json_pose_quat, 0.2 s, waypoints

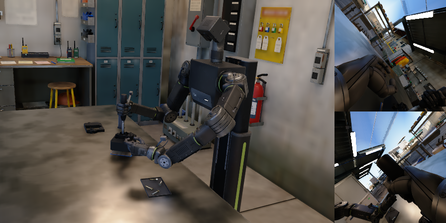R 483 -91 243, -25 97 7, 96 24 16, 0, tips 31 54 86, 16 29 61, 5 27 61, -7 23 58, -18 23 58. L 534 86 157, 7 -98 20, -100 -7 2, 8, tips 14 -24 90, 15 -55 92, 5 -36 62, -8 -34 55, -18 -33 50. Base. Camera 1020 1390 699, -43 -86 -28, -90 43 6
{"right": {"position": [0.483, -0.091, 0.243], "rotation": [0.541, -0.373, -0.572, -0.491], "gripper": 0.000, "thumb": [0.031, 0.054, 0.086], "index": [0.016, 0.029, 0.061], "middle": [0.005, 0.027, 0.061], "ring": [-0.007, 0.023, 0.058], "little": [-0.018, 0.023, 0.058]}, "left": {"position": [0.534, 0.086, 0.157], "rotation": [0.532, 0.468, -0.427, 0.563], "gripper": 0.008, "thumb": [0.014, -0.024, 0.090], "index": [0.015, -0.055, 0.092], "middle": [0.005, -0.036, 0.062], "ring": [-0.008, -0.034, 0.055], "little": [-0.018, -0.033, 0.050]}, "base": [0.000, 0.000, 0.000]}

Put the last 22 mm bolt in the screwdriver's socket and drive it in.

{"right": {"rotation": [0.540, -0.374, -0.573, -0.489], "thumb": [0.028, 0.063, 0.080], "index": [0.018, 0.038, 0.042], "middle": [0.005, 0.038, 0.047], "ring": [-0.009, 0.037, 0.041], "little": [-0.019, 0.035, 0.038]}, "left": {"rotation": [0.532, 0.467, -0.427, 0.563], "middle": [0.005, -0.036, 0.061], "little": [-0.017, -0.033, 0.050]}}
